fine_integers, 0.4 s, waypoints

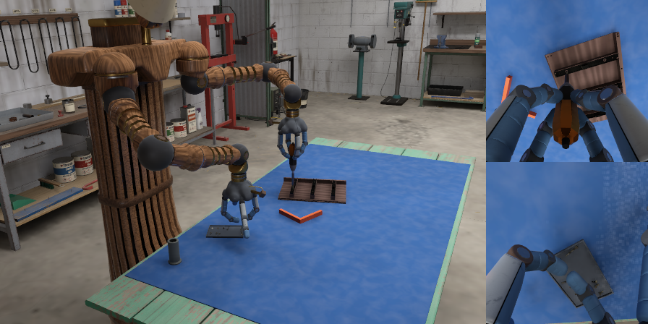R 507 -81 51, 0 0 -100, -77 -64 0, 5, tips 0 -12 163, 144 0 160, 0 13 163, -146 0 158. L 541 347 207, 2 -1 -100, -71 71 -3, 24, tips 0 21 179, 22 0 178, 0 -24 179, -21 0 178. Base. Camera 1338 -1448 866, -48 81 -33, 87 50 -3
50698,-8112,5144,-28418,13347,-30,545,0,-1245,16282,14374,-3,15964,13,1260,16283,-14554,-3,15754,54133,34668,20685,-11949,28867,-328,2450,0,2059,17923,2219,-8,17822,10,-2351,17914,-2139,-45,17841,0,0,0

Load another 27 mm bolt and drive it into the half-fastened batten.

50689,-8119,5150,-28416,13347,-31,525,0,-1253,16285,14697,-3,15646,13,1273,16280,-14558,-3,15749,54006,34585,20369,-11945,28871,-335,958,100,-540,16323,-876,0,15866,-15,1446,15412,979,33,15816,2,6,2
